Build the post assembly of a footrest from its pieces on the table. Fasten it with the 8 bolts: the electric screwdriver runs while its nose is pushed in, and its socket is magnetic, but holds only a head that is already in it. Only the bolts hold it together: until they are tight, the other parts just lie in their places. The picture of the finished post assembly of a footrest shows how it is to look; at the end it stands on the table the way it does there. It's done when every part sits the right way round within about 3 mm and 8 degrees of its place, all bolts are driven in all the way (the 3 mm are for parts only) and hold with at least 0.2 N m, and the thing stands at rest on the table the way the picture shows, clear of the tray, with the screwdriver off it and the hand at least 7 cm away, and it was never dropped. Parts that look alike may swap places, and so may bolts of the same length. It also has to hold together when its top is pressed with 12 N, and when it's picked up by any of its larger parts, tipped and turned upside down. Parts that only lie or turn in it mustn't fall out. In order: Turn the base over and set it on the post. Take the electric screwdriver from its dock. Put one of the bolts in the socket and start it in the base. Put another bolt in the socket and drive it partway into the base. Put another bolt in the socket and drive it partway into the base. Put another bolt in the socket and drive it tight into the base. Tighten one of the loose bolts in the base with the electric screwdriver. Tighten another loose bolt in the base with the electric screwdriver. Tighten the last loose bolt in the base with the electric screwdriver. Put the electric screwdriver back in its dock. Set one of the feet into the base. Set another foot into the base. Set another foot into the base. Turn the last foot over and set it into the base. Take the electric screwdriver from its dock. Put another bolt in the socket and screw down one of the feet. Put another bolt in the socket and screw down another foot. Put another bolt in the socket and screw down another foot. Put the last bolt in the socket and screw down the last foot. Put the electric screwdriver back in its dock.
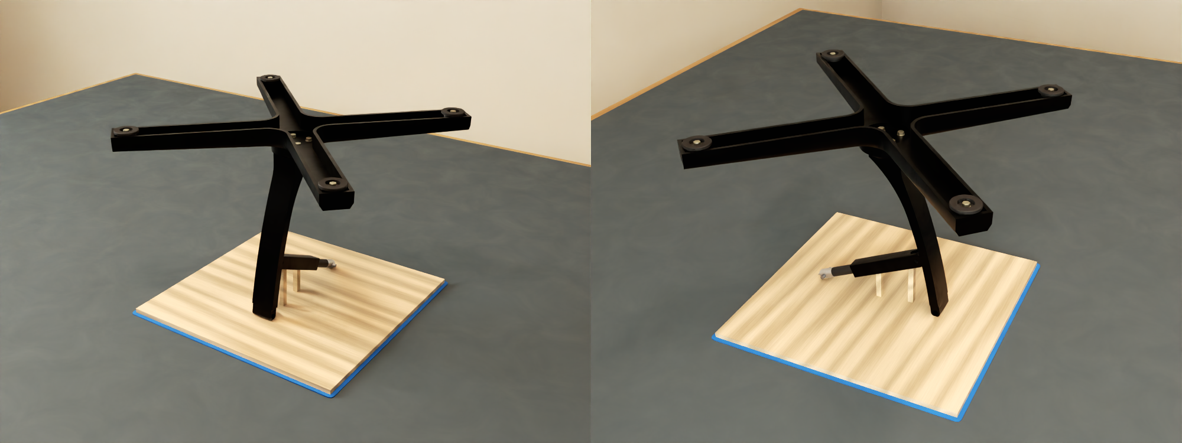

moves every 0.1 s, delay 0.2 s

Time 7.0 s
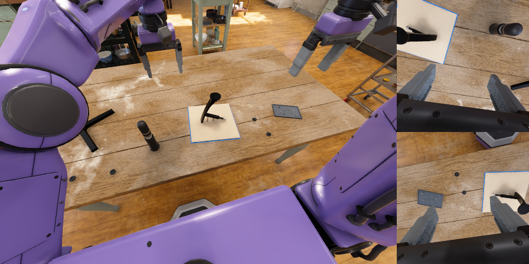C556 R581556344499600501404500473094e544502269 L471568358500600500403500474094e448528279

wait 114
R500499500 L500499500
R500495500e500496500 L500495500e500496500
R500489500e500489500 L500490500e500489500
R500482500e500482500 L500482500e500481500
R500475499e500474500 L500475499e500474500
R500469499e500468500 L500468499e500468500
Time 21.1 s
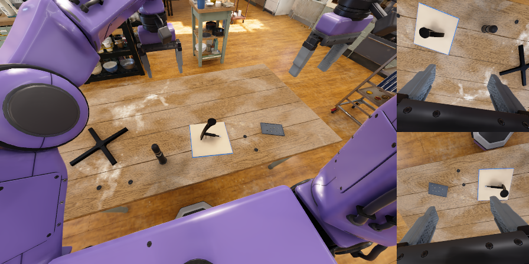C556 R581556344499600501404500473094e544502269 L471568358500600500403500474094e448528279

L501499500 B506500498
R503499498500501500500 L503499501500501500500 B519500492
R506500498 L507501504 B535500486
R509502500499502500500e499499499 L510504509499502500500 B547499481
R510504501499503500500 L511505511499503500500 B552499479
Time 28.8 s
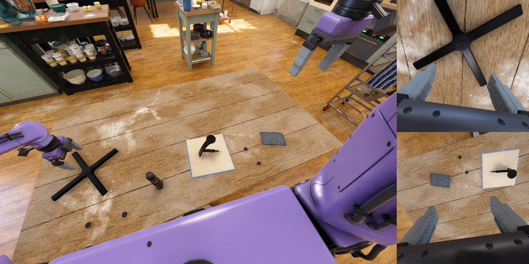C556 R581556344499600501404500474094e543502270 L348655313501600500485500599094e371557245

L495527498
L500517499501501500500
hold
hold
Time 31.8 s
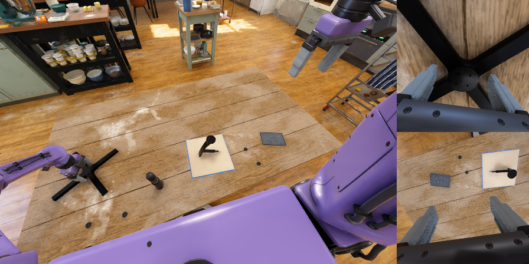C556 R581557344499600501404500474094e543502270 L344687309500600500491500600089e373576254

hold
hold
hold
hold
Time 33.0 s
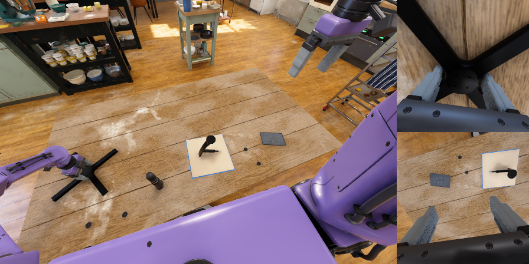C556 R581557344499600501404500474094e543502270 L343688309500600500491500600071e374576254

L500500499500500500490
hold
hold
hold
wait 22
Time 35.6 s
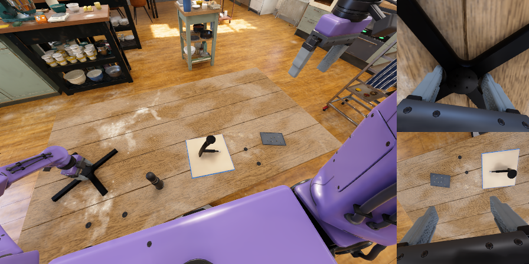C556 R581557344499600501404500474094e543502270 L343688309500600500491500600071e374576254

hold
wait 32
R500502500499500500500
R499507499497499501500
R498516498494499502500e509502507
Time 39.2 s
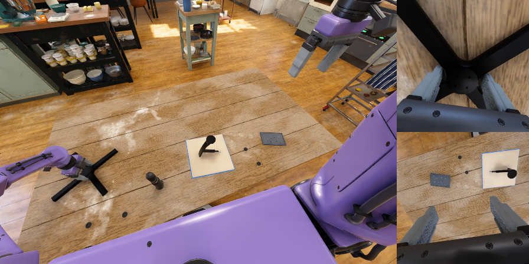C556 R581557344499600501404499474094e543502270 L343688309500600500491500600071e374576254

R497525496490498503500e514502510
R496535494486496503500e520503515
R494543491482495504500e524503520
R491550488479493505500e530505524
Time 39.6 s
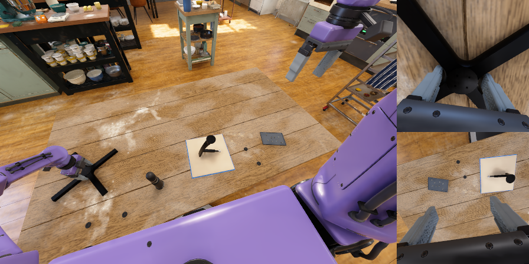C556 R580565343496599489404493471094e547502273 L343687309500600500491500600071e373576254

R489555484477492505500e535507527
R486558480475490506500e540511530
R485559477474487507500e544515532
R483558474474485507500e548520533
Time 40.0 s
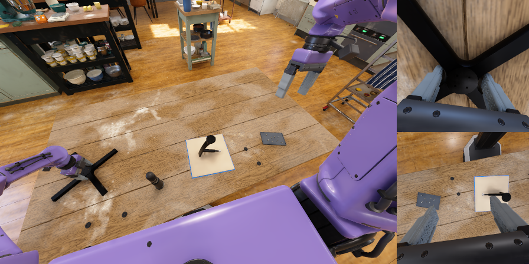C556 R577580338493594467407482467094e557504281 L343687309500600500491500600071e373576254

R482555472475483508500e551525533
R480552471477482508500e554531531
R480548471480480509500e557537529
R480543474484479510500e559543525
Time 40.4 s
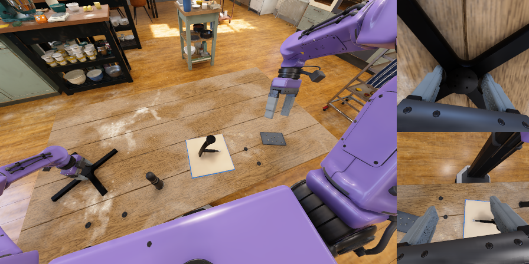C556 R571600329495578438418461458094e573512292 L343687309500600500491500600071e373576254

R482539478489480511500e560549520
R484534483494481511500e560554513
R486530488500483511500e559558506
R489526495505487511500e557561499
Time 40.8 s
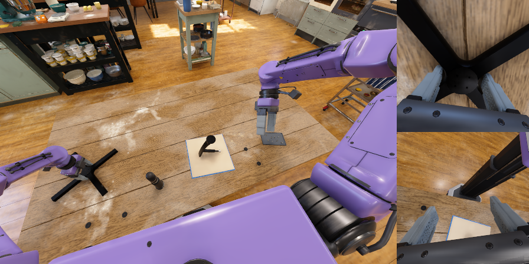C556 R565613322502569428434446447094e592526299 L343687309500600500491500600071e373576254

R493522501510491511500e554563491
R498518508514496510500e551564483
R504514513518501508500e547563475
R512511517521506506500e542562468
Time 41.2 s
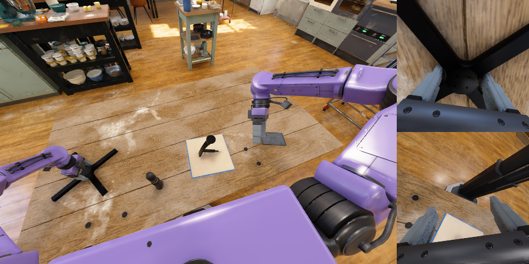C556 R563620322501576436447446435094e609546298 L343687309500600500491500600071e373576254

R521508520522511504500e537559462
R530505521523515502500
R538503520522519499500
R545501518521522497500e520545451
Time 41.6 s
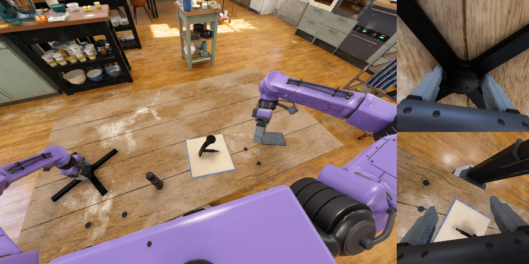C556 R570622328491590457441460430094e622565287 L343687309500600500491500600071e373576254

R551499514520524495500e515539451
R556497509518525493500
R559497503516525492500e508528452
R559495499514525491500
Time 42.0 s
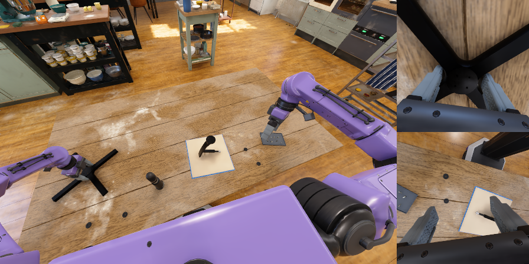C556 R585623332487597480422478441094e627580271 L343688309500600500491500600071e374576254

R556495495511523491500
R551494492509521491500
R544495491507518492500
R536496491505515493500
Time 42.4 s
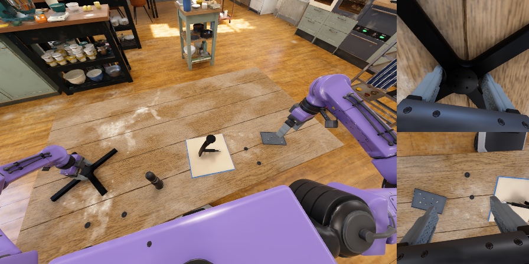C556 R601620331493600495409491459094e629585257 L343687309500600500491500600071e373575254

R527497492504511495500
R517498494
R509499497501503498500
hold
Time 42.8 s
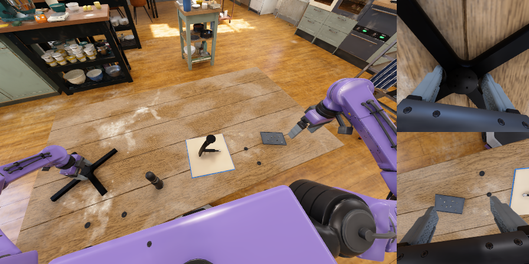C556 R612619329498600501404499473094e628588250 L343687309500600500491500600071e373575254

R501500500
hold
hold
hold
hold
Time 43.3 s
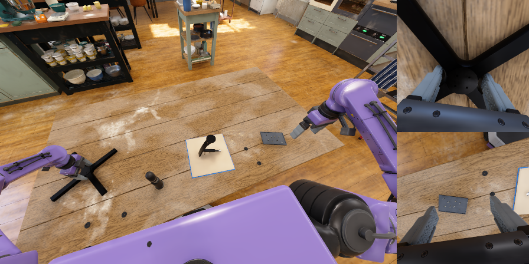C556 R612619328499600501404500473094e628588250 L343687309500600500491500600071e373575253

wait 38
L500497500
L500492500
L500479500
L500460501
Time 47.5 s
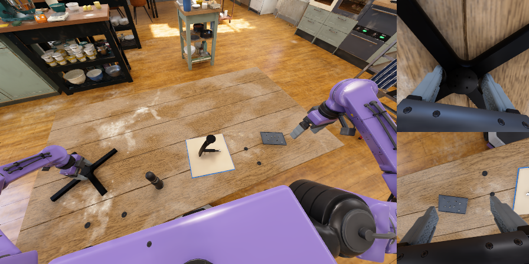C556 R612619328499600501404500473094e628588250 L343686309500600500491500600071e373575253

L504444502500500499500
L511436503501500497500
L524437505501500493500
L538445506503501489500
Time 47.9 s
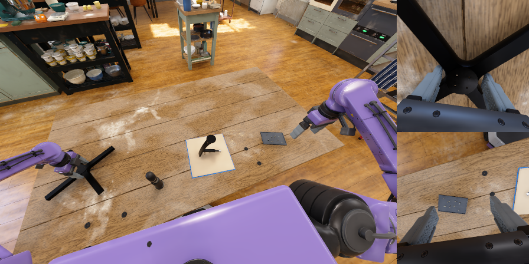C556 R612619328499600501404500473094e628588250 L344674309500600501491499600071e371565248

R494500499500500502500 L553454508504501485500
R481500498499499505500 L564463509505501483500
R464500497498498510500 L570468510505502481500e496494481
R447500496496497515500 L573471510505502480500
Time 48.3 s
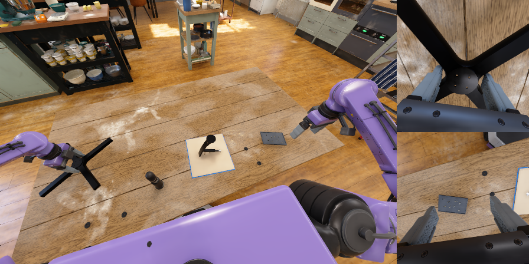C556 R610619328498600501404498473094e628588250 L359656312514599505491496600071e370558240

R434499495495497519500 L573471510505502480500
R426496495494497522500 L573470509506501480500
R423493495495497523500 L573468509506501479500
R422489495495496523500 L573464510506501479500
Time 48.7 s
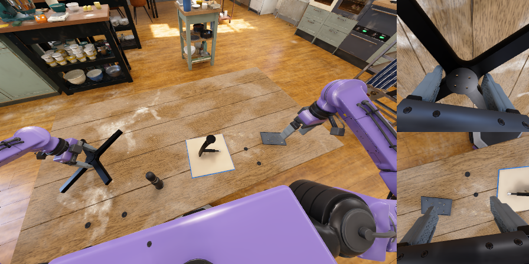C556 R592619327480598496407479470094e629586253 L382648315534593510491493599071e369557235

R422486495495496524500 L572462510506502479500
R422482495495497524500 L570460510506501479500
R422480495495497525500 L568459509506501479500
R423478496496497525500 L567457508507501479500
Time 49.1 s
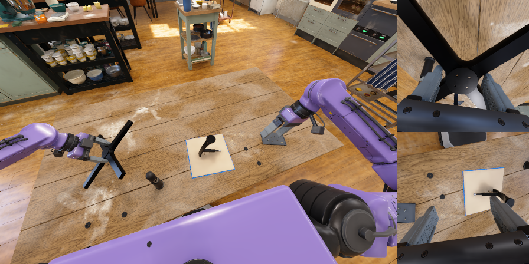C556 R567615326456589489416455469094e629584260 L405637318554583515491488599071e368557233

R424476496496497525500 L566456508507501479500
R426473497497497526500 L565454508507501479500
R427470499497497526497 L564452508507501479500
R428467500497498527500 L563450507507501479500
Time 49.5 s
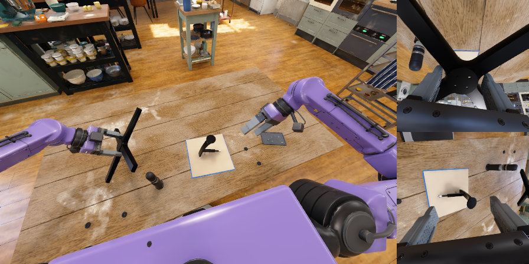C556 R546609325438576483430436469094e628580269 L423625320569569520489484598071e368557233

R430465501496498527500 L562448506507501479500
R432462502497499527500 L560446505507501478500
R435459503497499527500 L558444504507501478500
R438457502497499527500 L555441504507501478500
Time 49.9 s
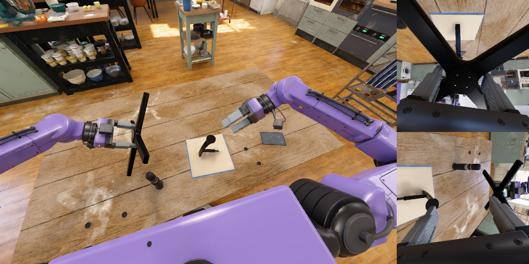C556 R520597325418552478455416470091e625572280 L446607323584548524485479597071e369557235

R441456502497500527500e480473534 L553439504507500478500
R444456503497500527500 L552439505508500477500
R449458505497501526500 L549441504507500478500
R457462505498501523500 L542447503507500480500
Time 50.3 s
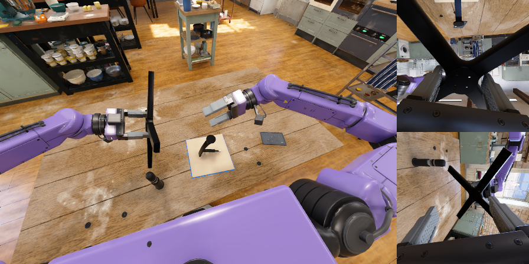C556 R503586325408529475478406472091e619563291 L461591324593528526481476595071e369558239

R467468505498501519500 L532455501505500483500
R477475504499501514503 L522466500504500487500
R485483503499501510500 L513477499503500491500
R492490501500501506496
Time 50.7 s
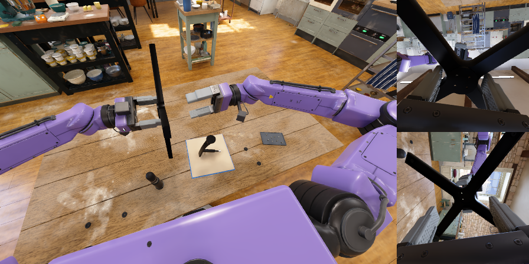C556 R490574327404506474501403475091e613561299 L474575325596506527476474593071e370561244

L503494499
hold
hold
hold
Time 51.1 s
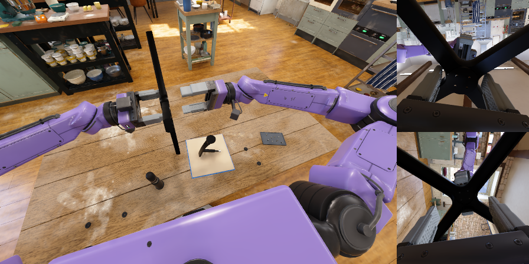C556 R487571327403500475507403475089e612561301 L477571325596501527474473593071e371562245

L500499500
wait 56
R497499499
R491498497
R482498495
R474498492
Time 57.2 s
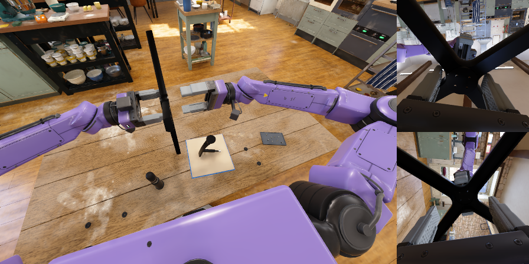C556 R487571327403499475507403475089e611561301 L477571325596500527474473593071e371562246

R471498492 L500499500500500499500
R473498492
R478499494 L500499499
R485499495
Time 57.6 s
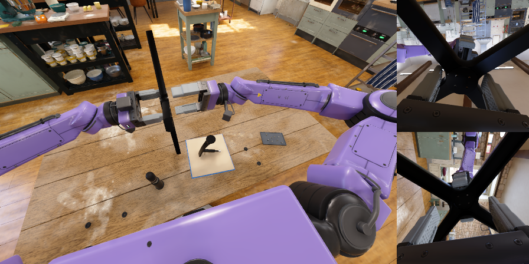C556 R479571325403499475507403475089e607559306 L477571325596500527474473593071e371562246

R491499497500500500500
hold
hold
hold
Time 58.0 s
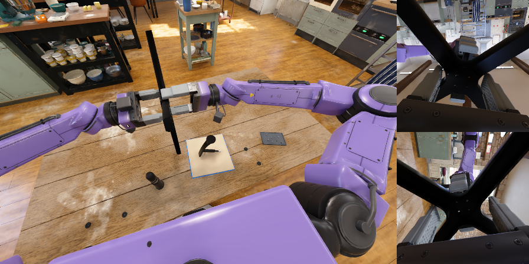C556 R474570324403499475507403475089e604559308 L477571325596500527474474593071e371562245

hold
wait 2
R500500499500500500460
R500500499500500500460
R500500500500500500460 L500499500
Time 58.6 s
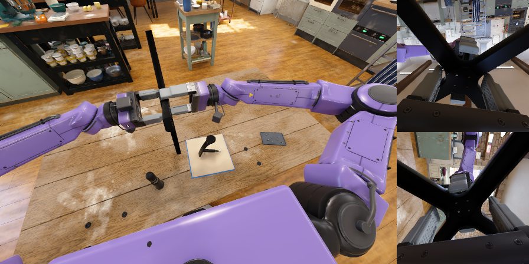C556 R474570324403499475507403475073e604559308 L477571325596500527474474593071e371562245

R500500500500500500490
R500500500500500500490
R500500500499500500490
hold
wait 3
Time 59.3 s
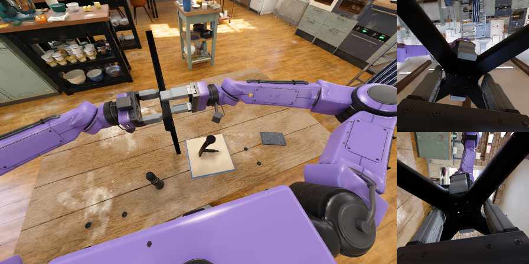C556 R474570324403499475507403475070e604559308 L477571325596500527474474593071e371562246

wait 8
L500500499501500500517
hold
hold
hold
hold
hold
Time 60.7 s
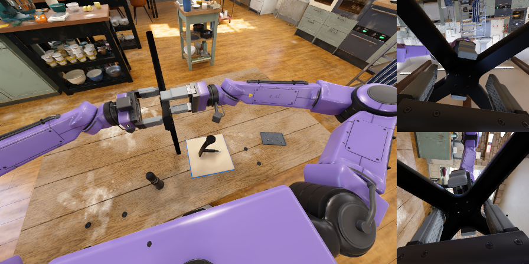C556 R474571324403499475507403475070e604559308 L477571325596500527474473593088e371562245

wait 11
L498500499
L492500497
L482500494
L471500490
R499503499501500498500 L460502488500500501500
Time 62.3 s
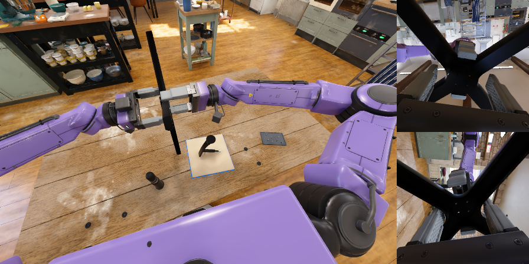C556 R474571324403499475507403475070e603559308 L473571324596500527474473593088e370562243

R499510500501500494500 L450507486499500504500
R498521502501500488500 L450515488498500509500
R499532504501500482500 L460526492495501515500
R500541506501501478500 L473536496494501520500
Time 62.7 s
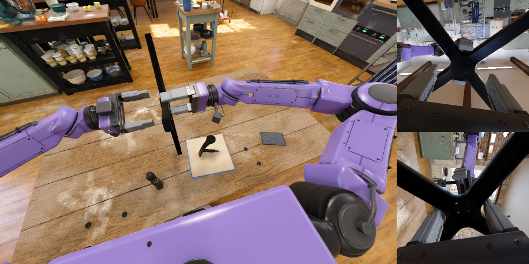C556 R473575324403507475499403475070e603557309 L459574320596505527475473593088e367564232

R503545508502501475500 L482542499493501523500
R507547510502502475500 L484543500493500524500
R510546510502502474500 L484542500493500525500e501492503
R513544511502503474500 L481540499493500525500
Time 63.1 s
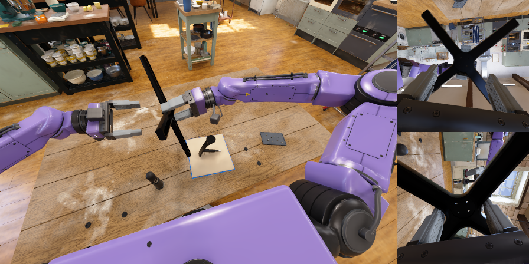C556 R474587326408530476477406474070e598548309 L453585320593527525481474595088e367562229

R516541512503503474500 L478539498493500525500
R519540513503503474500 L476538498493500525500
R522538513503503474500 L474536497494500525500
R525536513503503474500 L472534496494500525500
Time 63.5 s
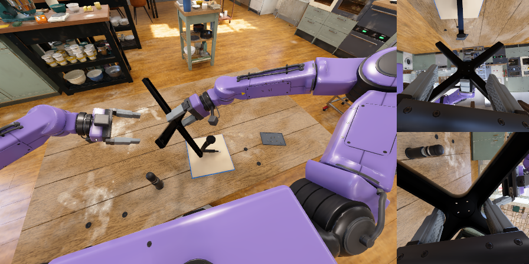C556 R478602330419556479450418473070e590537309 L446599319582552522488478597088e367560231

R527534514503504474500 L468532495494500525500
R529531514504504475500 L465530494493499525500
R531528515504504475500 L463528494493499525500
R533525516504504475500e462477488 L462525493493500524500
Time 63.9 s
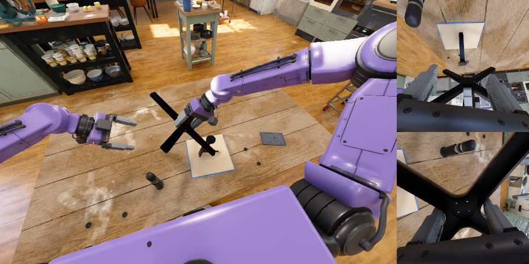C556 R486614334438577484428436473070e579526306 L436610318565574518494482598088e368556232

R534522516505505474500 L460522493493500524500
R536519516505505474500 L459519493493500524500
R537516517505505474500 L458516493493500525500
R538513517505505475500 L457512493493500525500
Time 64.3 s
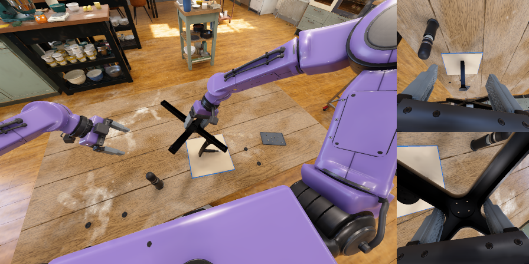C556 R498622340465593492410464475070e566518302 L422618316540591511498489599088e369552233

R540512517506505475500 L456509493493500525500
R537513516506504477500 L458506493494500523500
R531518513505503481500 L462504492494500521500
R521521508503502487500 L469502493495500517500
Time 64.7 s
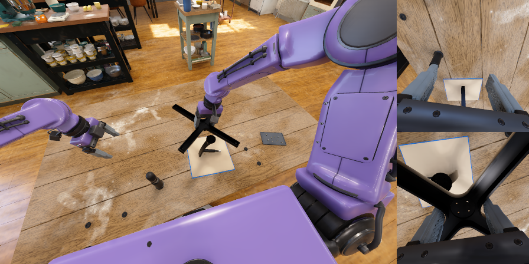C556 R509626345488599498403488479070e552514298 L409621314518598505499495600088e371547234

R512520504 L477500494496500513500
R506515502501501497500 L486499496498500509500
R502508500
hold
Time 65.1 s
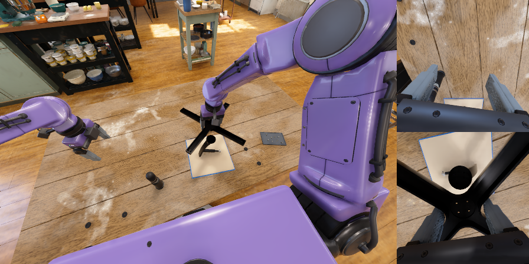C556 R514633347499600501402499481070e545516299 L400621312501600501500499600088e373544235

L499499499
hold
hold
hold
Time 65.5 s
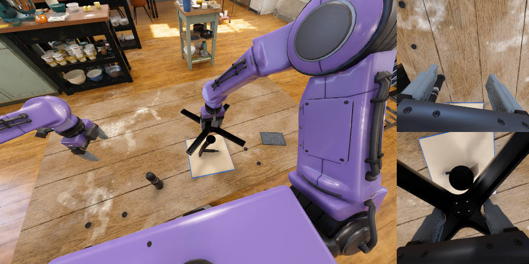C556 R514633347499600501402500481070e545517300 L400621312500600501500499600088e373544235

hold
hold
R500499499
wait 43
R501501495500499500500
R501504486500498500500
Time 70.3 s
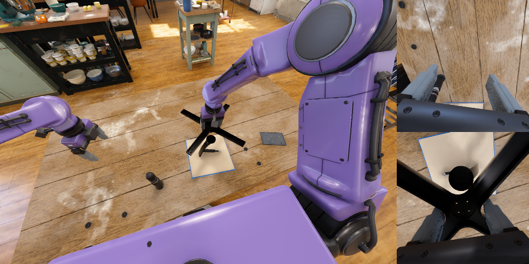C556 R514633347499600501402499481070e544517300 L400621312500600501500499600088e373544235

R502507478
R503509474
R503510475
R503511478
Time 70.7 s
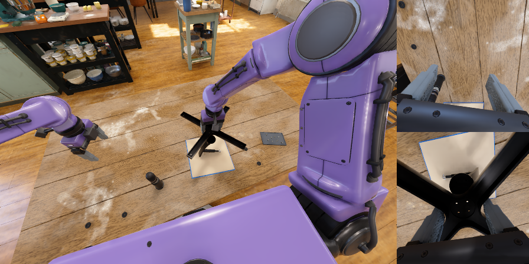C556 R514635342499600501402499479070e544516298 L400621312500600501500499600088e373544235

R502510485
R501508491
R500505496
hold
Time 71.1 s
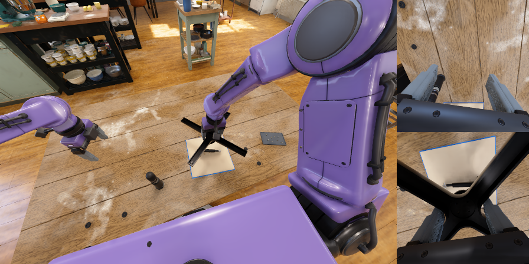C556 R515639336499600501402499479070e542515297 L400621312500600501500499600088e373544235

hold
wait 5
R500500500
R500501500
R500503501
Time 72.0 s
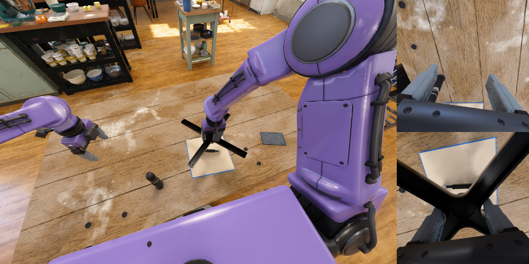C556 R515640336499600501402499479070e542516298 L400621312500600501500499600088e373544235

R500504501
R500504501
R500500500
hold
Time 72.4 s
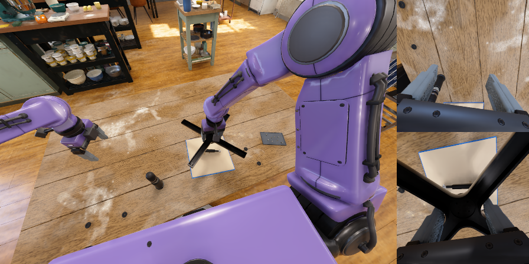C556 R515641337499600501402500479070e542517299 L400621312500600501500499600088e373544236

hold
hold
hold
hold
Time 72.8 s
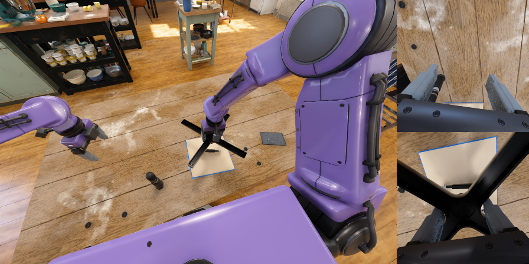C556 R515641336499600501402500479070e542516298 L400621312500600501500499600088e373544235

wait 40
R500500500500500500518
hold
hold
hold
hold
